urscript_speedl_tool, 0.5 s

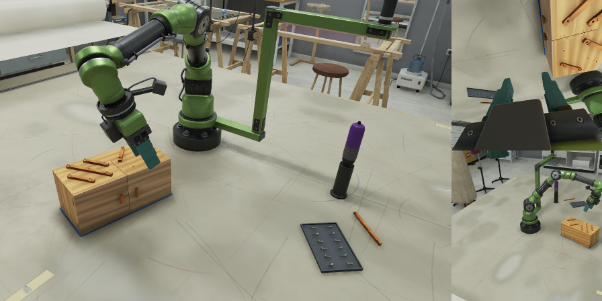R -149 393 630, 29 93 22, -62 1 78, 53. Camera 1348, 3 51 86, 100 -6 0

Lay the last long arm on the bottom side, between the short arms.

speedl(in_tool([-0.100, -0.099, 0.022, -0.27, 0.21, -0.83]), a=5)
rq_move(74)
